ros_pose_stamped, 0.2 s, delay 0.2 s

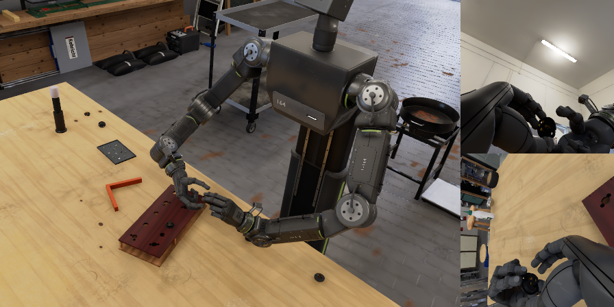R 444 -73 960, -36 93 -1, 64 24 -73, 42, tips 13 12 105, 20 67 105, 6 66 105, -8 34 55, -18 33 50. L 443 -56 958, 37 -93 3, -45 -20 -87, 20, tips 13 -21 105, 20 -56 106, 5 -52 106, -9 -35 50, -18 -34 46. Base. Camera 1133 597 1787, -63 -53 -57, -68 73 8
right_pose: {position: {x: 0.4441, y: -0.0728, z: 0.9596}, orientation: {x: -0.599, y: -0.379, z: -0.137, w: 0.692}}
right_gripper: {position: 0.0418}
right_thumb: {thumb_x: 0.0128, thumb_y: 0.0120, thumb_z: 0.1047}
right_index: {index_x: 0.0201, index_y: 0.0666, index_z: 0.1051}
right_middle: {middle_x: 0.0055, middle_y: 0.0664, middle_z: 0.1052}
right_ring: {ring_x: -0.0081, ring_y: 0.0343, ring_z: 0.0549}
right_little: {little_x: -0.0180, little_y: 0.0330, little_z: 0.0496}
left_pose: {position: {x: 0.4432, y: -0.0559, z: 0.9579}, orientation: {x: 0.301, y: -0.629, z: 0.715, w: 0.052}}
left_gripper: {position: 0.0203}
left_thumb: {thumb_x: 0.0129, thumb_y: -0.0209, thumb_z: 0.1048}
left_index: {index_x: 0.0198, index_y: -0.0560, index_z: 0.1057}
left_middle: {middle_x: 0.0049, middle_y: -0.0517, middle_z: 0.1055}
left_ring: {ring_x: -0.0086, ring_y: -0.0350, ring_z: 0.0504}
left_little: {little_x: -0.0176, little_y: -0.0342, little_z: 0.0458}
base: {forward: 0.0000, left: 0.0000, turn_left: 0.000}

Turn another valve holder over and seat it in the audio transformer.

right_pose: {position: {x: 0.4443, y: -0.0726, z: 0.9595}, orientation: {x: -0.599, y: -0.379, z: -0.137, w: 0.692}}
right_gripper: {position: 0.0256}
right_thumb: {thumb_x: 0.0129, thumb_y: 0.0216, thumb_z: 0.1047}
right_index: {index_x: 0.0201, index_y: 0.0584, index_z: 0.1052}
right_middle: {middle_x: 0.0055, middle_y: 0.0581, middle_z: 0.1052}
right_little: {little_x: -0.0174, little_y: 0.0331, little_z: 0.0489}
left_pose: {position: {x: 0.4432, y: -0.0560, z: 0.9579}, orientation: {x: 0.301, y: -0.629, z: 0.715, w: 0.052}}
left_gripper: {position: 0.0054}
left_thumb: {thumb_x: 0.0131, thumb_y: -0.0269, thumb_z: 0.1038}
left_index: {index_x: 0.0193, index_y: -0.0519, index_z: 0.1046}
left_middle: {middle_x: 0.0049, middle_y: -0.0509, middle_z: 0.1053}
left_ring: {ring_x: -0.0087, ring_y: -0.0348, ring_z: 0.0494}
left_little: {little_x: -0.0173, little_y: -0.0342, little_z: 0.0459}
